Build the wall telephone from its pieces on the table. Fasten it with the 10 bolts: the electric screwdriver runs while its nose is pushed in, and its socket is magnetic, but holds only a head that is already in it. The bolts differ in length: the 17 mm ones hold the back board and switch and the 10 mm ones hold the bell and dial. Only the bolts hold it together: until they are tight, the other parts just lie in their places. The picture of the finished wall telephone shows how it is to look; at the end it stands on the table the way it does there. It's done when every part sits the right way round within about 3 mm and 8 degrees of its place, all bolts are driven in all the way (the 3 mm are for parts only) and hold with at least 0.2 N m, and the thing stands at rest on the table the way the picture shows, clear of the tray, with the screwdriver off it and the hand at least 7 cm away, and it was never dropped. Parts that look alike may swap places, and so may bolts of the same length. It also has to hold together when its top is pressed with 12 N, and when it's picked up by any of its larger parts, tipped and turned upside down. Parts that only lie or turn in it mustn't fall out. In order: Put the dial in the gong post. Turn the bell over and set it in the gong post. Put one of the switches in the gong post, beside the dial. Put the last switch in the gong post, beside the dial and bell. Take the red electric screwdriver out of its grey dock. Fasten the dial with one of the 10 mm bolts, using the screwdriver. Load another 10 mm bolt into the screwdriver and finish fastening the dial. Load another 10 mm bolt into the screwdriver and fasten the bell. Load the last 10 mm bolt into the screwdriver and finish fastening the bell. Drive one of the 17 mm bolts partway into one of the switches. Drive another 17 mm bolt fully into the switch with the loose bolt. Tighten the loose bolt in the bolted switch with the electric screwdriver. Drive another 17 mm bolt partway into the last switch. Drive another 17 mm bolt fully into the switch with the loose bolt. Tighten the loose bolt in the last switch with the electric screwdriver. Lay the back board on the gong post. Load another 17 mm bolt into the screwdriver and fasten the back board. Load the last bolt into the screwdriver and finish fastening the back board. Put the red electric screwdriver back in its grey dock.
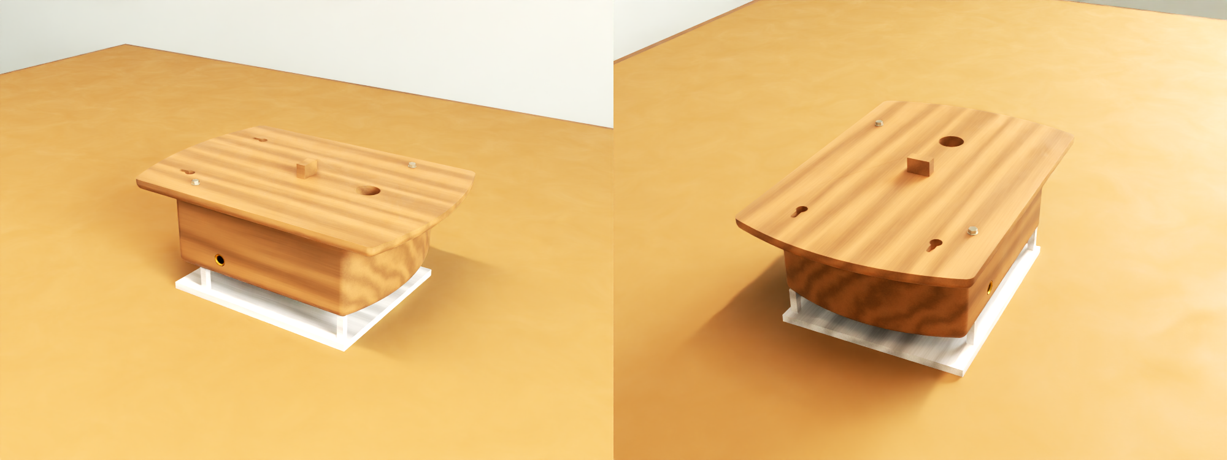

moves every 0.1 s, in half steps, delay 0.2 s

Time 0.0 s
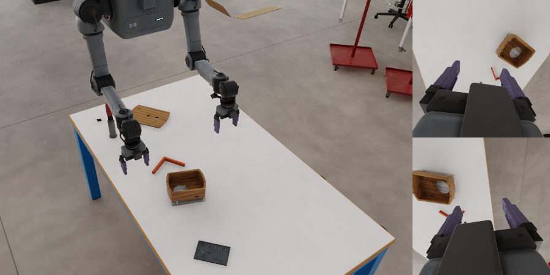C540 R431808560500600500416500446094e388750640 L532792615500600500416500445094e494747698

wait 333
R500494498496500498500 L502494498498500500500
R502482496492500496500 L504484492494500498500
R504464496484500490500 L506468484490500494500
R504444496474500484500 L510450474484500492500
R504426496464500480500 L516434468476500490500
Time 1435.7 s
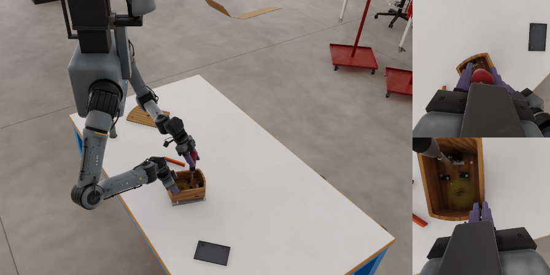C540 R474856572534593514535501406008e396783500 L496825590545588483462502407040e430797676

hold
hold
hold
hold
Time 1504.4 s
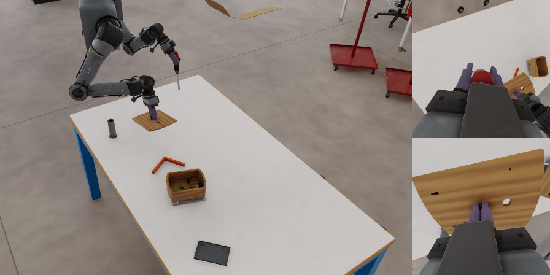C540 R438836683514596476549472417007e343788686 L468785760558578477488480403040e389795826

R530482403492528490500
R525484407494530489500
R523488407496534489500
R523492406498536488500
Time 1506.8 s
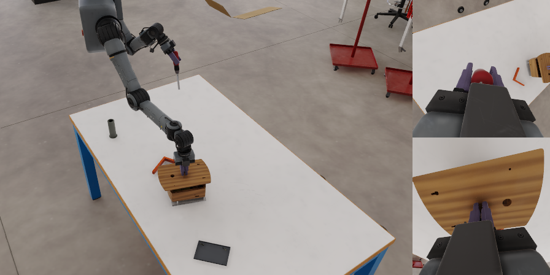C540 R484848591499600500403499476007e425782659 L468785760558578477488480403040e389795826

R502506499
hold
hold
hold
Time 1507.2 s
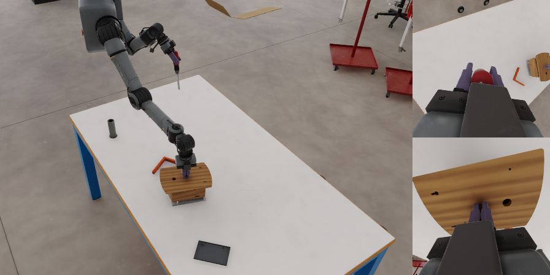C540 R485851591500600500403500477007e426781658 L468785760558578477488480403040e389795826

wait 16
R502500499
R502506499
R503508497
R503506497
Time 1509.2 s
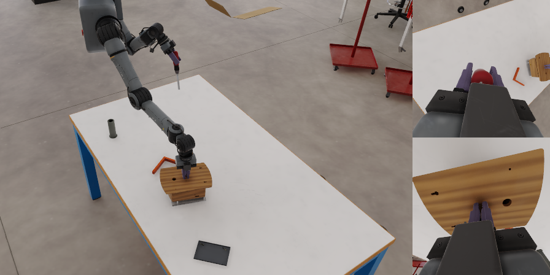C540 R485852591499600500403499477007e426781658 L468785760558578477488480403040e389795826

R503502497
R502502499
R502502499
R502502499
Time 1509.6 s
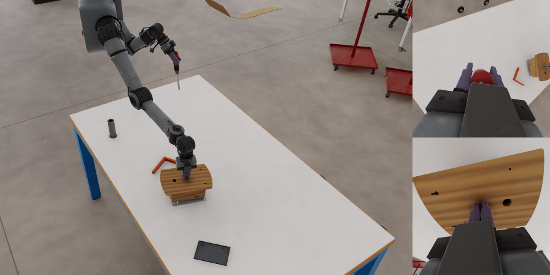C540 R485854590499600500403500477007e427780657 L468785760558578477488480403040e389795826

R502502499
R500502500
hold
R500504500
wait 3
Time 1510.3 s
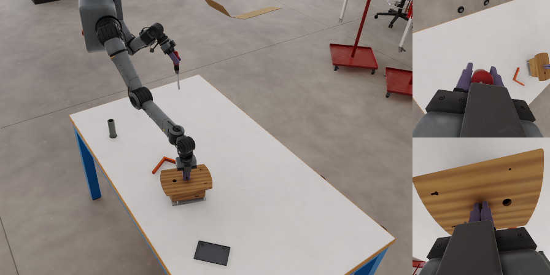C540 R485854590500600501403500477007e427780657 L468785760558578477488480403040e389795826

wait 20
R502504499500502500500
hold
R501504502500500500500
R499504503
R499504503500498500500
R498504501500500500500
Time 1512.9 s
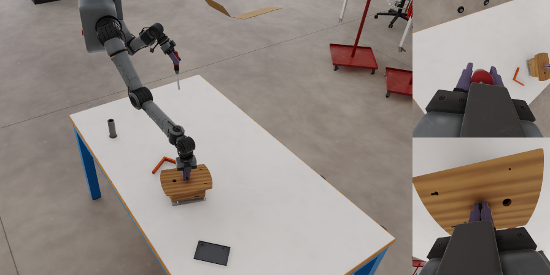C540 R485854590500600501403500477007e427780657 L468785760558578477488480403040e389795826

R499500498
hold
R501500496
R503500497
R505500496
